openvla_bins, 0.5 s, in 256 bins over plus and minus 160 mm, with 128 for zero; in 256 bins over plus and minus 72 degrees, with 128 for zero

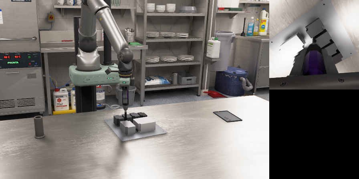R -45 50 1383, 0 95 32, 8 -32 94, 31. Base. Camera 595, 2 -96 -29

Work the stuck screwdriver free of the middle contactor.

128 132 129 128 140 132 48 128 128 128
